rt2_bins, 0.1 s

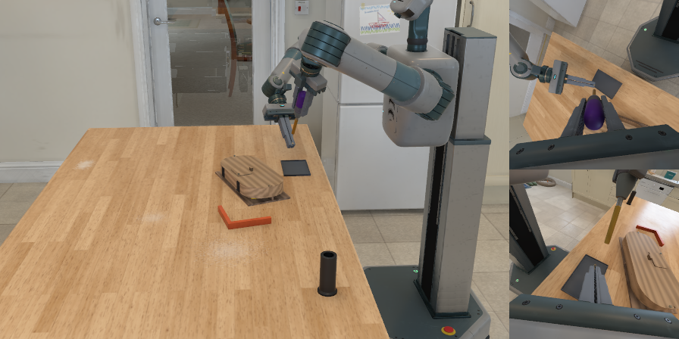R 445 -140 848, -20 74 -65, 94 33 8, 2. L 425 -37 1009, 12 -48 -87, -58 68 -45, 34. Base. Camera 646 1947 1562, -3 -93 -36, -100 4 -1

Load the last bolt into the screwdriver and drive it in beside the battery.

0 128 128 128 129 130 127 249 129 125 122 128 128 128 198 128 128 128
